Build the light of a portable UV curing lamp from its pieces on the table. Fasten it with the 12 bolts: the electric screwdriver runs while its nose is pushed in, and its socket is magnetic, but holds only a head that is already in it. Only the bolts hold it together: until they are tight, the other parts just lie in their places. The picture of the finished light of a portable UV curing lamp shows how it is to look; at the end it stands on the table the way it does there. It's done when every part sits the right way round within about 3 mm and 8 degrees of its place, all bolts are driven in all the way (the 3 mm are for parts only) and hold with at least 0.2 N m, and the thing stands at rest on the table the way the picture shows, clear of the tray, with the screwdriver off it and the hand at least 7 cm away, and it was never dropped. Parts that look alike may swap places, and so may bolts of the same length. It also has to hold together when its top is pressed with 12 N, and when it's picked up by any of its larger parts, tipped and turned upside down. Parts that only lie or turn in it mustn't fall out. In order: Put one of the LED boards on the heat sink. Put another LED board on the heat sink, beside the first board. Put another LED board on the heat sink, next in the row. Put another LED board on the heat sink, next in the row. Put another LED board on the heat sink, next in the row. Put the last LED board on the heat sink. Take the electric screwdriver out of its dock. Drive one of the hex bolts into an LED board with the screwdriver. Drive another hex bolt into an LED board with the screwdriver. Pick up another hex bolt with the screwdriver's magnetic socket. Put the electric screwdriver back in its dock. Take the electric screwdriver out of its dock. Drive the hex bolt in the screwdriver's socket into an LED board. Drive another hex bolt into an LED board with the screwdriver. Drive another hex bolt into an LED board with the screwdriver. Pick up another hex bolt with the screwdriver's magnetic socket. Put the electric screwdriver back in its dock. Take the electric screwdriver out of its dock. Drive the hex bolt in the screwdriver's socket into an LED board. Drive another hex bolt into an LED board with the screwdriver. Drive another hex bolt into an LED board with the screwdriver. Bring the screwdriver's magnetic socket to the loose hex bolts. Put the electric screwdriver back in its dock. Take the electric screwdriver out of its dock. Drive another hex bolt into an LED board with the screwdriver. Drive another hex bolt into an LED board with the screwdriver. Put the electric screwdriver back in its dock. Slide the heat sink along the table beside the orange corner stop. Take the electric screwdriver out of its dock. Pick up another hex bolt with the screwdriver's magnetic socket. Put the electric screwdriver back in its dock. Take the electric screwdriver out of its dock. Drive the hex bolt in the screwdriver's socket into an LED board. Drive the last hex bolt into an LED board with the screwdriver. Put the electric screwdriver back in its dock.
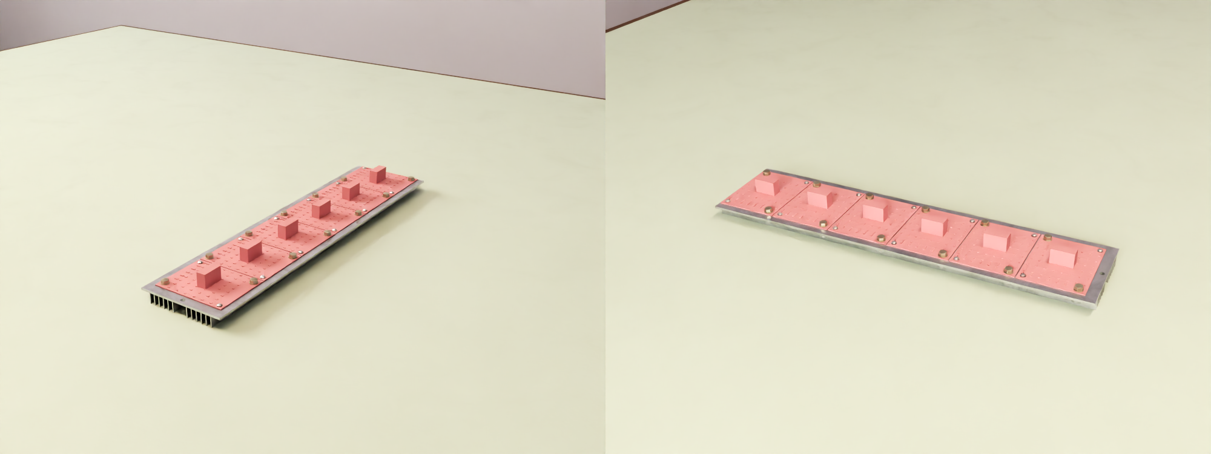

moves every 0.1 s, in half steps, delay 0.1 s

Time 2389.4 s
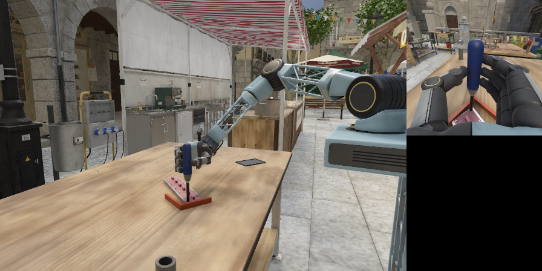C509 R486562488473502404404500527025t500474675i530523678m500523678r470522678e587481575

R499506502
hold
hold
hold
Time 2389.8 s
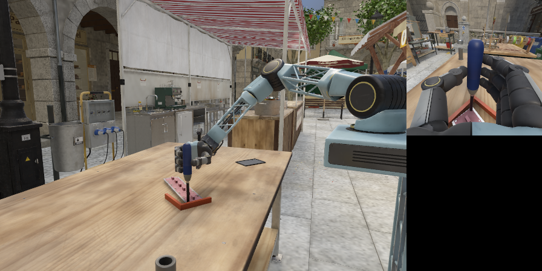C509 R486562488473502404404500527025t500474675i530523678m500523678r470522678e587482575

hold
hold
hold
hold
